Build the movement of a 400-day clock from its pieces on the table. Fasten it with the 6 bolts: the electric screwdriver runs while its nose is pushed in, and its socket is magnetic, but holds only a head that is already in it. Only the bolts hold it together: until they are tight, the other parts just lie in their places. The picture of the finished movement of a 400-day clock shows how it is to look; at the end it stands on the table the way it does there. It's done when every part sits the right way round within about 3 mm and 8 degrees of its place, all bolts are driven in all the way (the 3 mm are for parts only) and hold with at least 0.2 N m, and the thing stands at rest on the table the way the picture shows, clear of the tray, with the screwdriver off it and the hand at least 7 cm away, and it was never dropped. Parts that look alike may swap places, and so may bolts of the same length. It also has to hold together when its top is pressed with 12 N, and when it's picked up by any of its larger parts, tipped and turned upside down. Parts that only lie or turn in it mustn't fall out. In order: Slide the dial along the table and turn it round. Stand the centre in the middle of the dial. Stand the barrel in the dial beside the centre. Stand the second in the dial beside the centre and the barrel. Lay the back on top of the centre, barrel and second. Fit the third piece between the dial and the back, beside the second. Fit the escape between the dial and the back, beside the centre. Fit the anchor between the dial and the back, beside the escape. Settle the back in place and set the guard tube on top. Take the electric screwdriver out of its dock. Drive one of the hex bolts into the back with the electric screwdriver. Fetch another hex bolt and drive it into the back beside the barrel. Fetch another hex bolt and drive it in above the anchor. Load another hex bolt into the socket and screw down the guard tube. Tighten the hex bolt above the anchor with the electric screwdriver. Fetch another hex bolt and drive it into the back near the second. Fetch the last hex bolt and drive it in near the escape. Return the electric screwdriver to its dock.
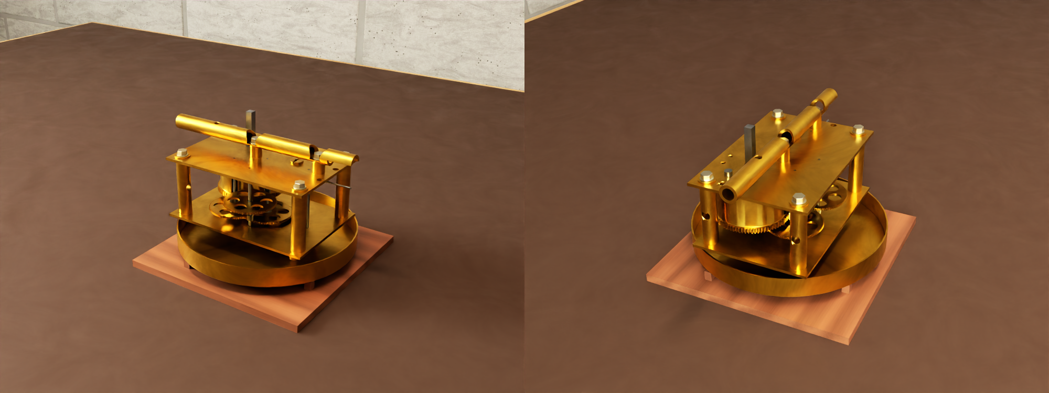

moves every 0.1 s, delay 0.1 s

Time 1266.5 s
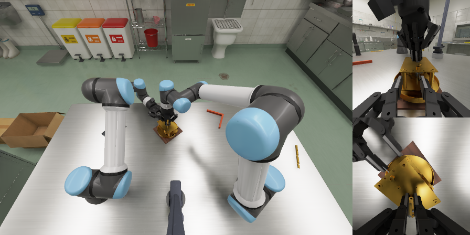C553 R488690378498599488600502499009 L477697397564503423423500436037

hold
hold
hold
hold
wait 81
L498500502
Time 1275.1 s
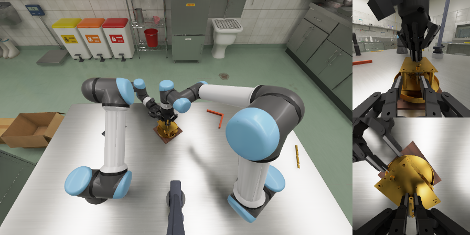C553 R488690378498599488600502499009 L477697397564503423423500436037

L495501505
L492501507
L491501506500499500505
L488501501500494500500
L484501495500489500496
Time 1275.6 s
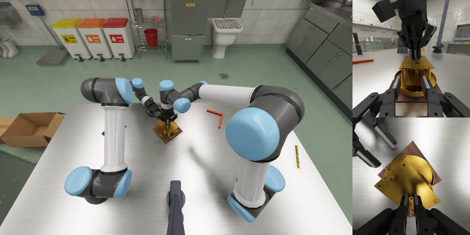C553 R488690378498599488600502499009 L474698399565504424424500435042

L480501491501485501500
L478501488501483501500
L478501488501482501500
L481501488501482501500
L488500488500482501500
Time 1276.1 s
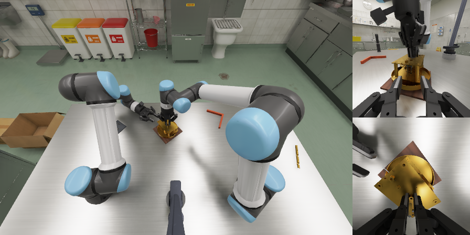C553 R488690378498599487600502499009 L463699394585504447447500415039

L497501488499482501500
L504502488499482501500
L506501488499482501500
L507501489499483501500
L506501490499485500500
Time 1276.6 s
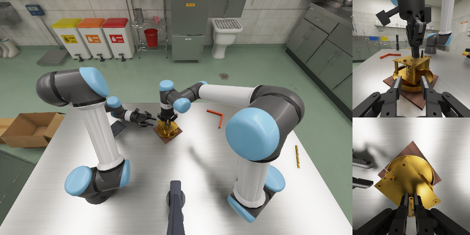C553 R488690378498599488600502499009 L462699387597504478478497402039

L505501492499488500500
L503501495499491501500
L502500497500495501500
L501500499
hold
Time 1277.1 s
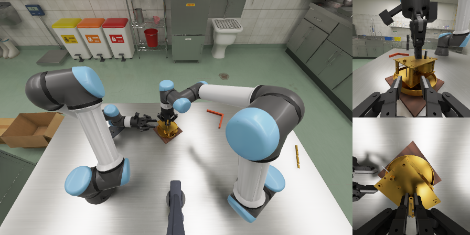C553 R488690378498599488600502499009 L464699384600504495495496400039

hold
hold
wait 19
L504500500
L508500499
L510501499500500499500
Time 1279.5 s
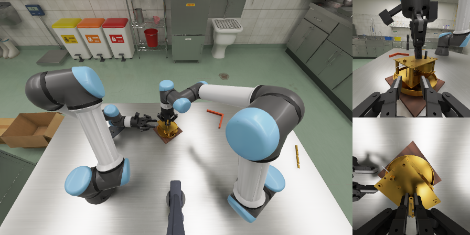C553 R488690378498599488600502499009 L465699384600504494495496400039

L511501499499500499500
L512500500499500499500
L512500500
L509501499
L507500499
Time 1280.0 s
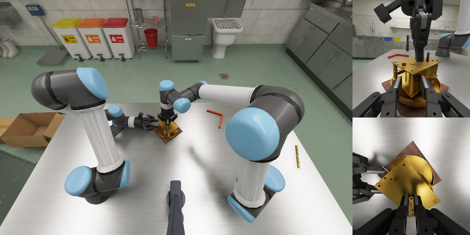C553 R488690378498599488600502499009 L471700384600502494494496400039

L504500500
L502500500
hold
hold
hold
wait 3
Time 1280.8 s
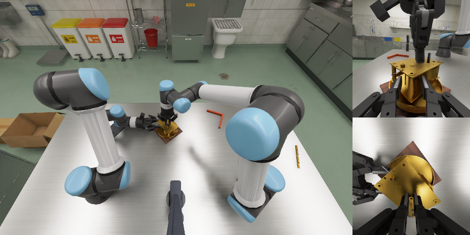C553 R488690378498599488600502499009 L473700384600502494494496400039

hold
hold
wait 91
L501500500
L502500500500500499500
L504500500
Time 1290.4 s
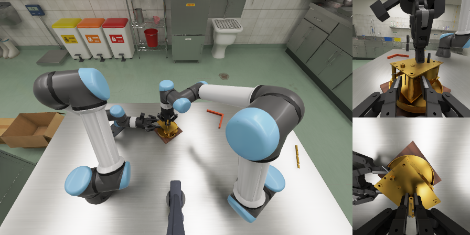C553 R488690378498599488600502499009 L473700384600502494494496400039

L505500500
L504500501500500499500
L503500501
L504500500501500499500
L505500499
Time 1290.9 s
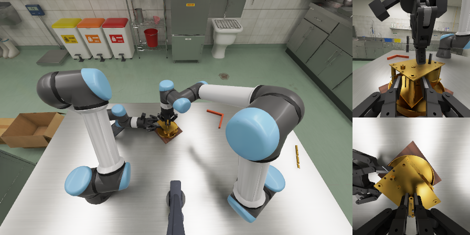C553 R488690378498599488600502499009 L476700384600501494494496400039

L505500499500500499500
L504500500
L504500500500500499500
L504500500
hold
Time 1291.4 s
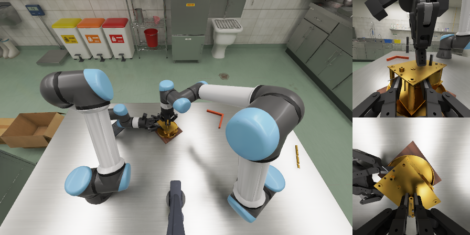C553 R488690378498599488600502499009 L478700384600499494494497400039

L501500500
hold
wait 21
L500500501
hold
L500500501
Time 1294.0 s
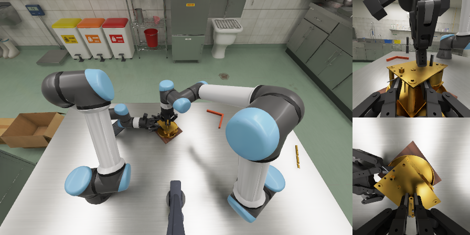C553 R488690378498599488600502499009 L479700384600499494494497400039

hold
L500500501
L500500502
hold
hold
hold
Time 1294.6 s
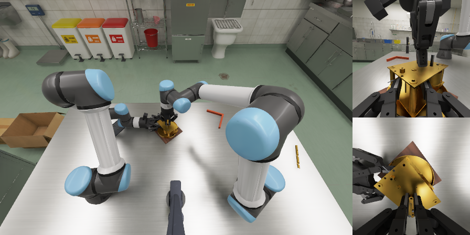C553 R488690378498599488600502499009 L479700384600499494494497400040

hold
hold
hold
hold
hold
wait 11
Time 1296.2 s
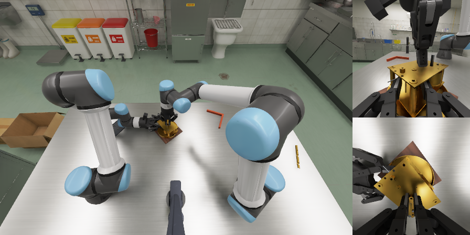C553 R488690378498599488600502499009 L479700384600499494494497400039

hold
hold
hold
hold
hold
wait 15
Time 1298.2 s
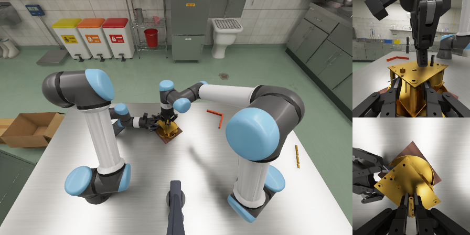C553 R488690378498599488600502499009 L479700385600499494494497400039

hold
hold
hold
hold
hold
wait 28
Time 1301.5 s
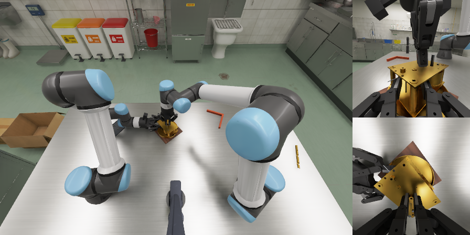C553 R488690378498599488600502499009 L479700385600499494494497400039

hold
hold
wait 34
L501500501
L501500502
hold
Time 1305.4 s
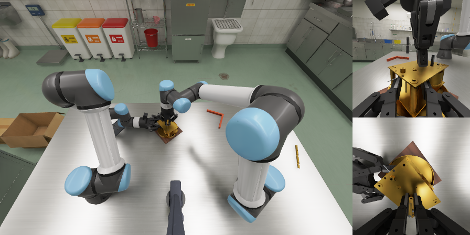C553 R488690378498599488600502499009 L479700385600499494494497400040

hold
hold
hold
hold
hold
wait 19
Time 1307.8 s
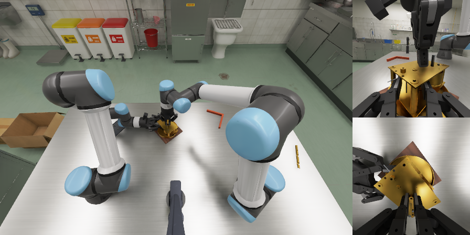C553 R488690378498599488600502499009 L479700385600499494494496400039

hold
hold
hold
hold
hold
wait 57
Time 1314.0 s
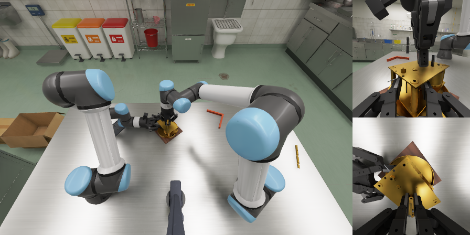C553 R488690378498599488600502499009 L479700385600499494494497400039

hold
hold
hold
hold
hold
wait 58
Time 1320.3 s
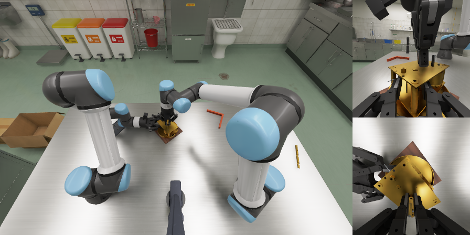C553 R488690378498599488600502499009 L479700385600499494494497400039

hold
hold
hold
hold
hold
hold
hold
hold
hold
hold
hold
hold
hold
hold
hold
hold
hold
hold
hold
hold
hold
hold
hold
hold
hold
hold
hold
hold
L500500501
hold
L500500501
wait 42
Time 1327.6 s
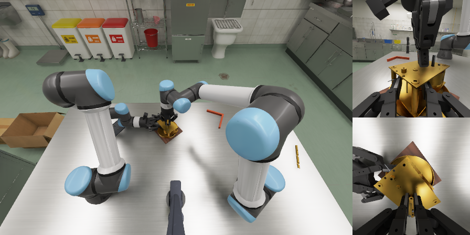C553 R488690378498599488600502499009 L479700385600499494494497400039

hold
hold
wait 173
L500500501
hold
hold
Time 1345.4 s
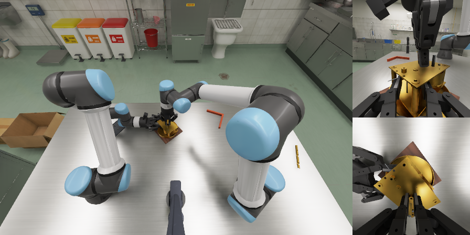C553 R488690378498599488600502499009 L479700385600499494494497400039

hold
hold
hold
L500501501
hold
L500500501
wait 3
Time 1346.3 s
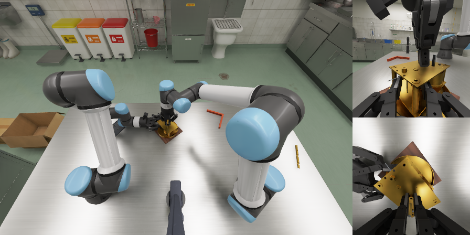C553 R488690378498599488600502499009 L479700385600499494494497400039

hold
hold
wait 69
R500501499500500499500
hold
R500501499499500499500
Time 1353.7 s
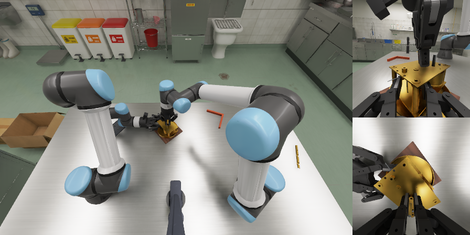C553 R488690378498599488600502499009 L479700385600499494494497400039

hold
hold
hold
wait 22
R500502500500500501500
hold
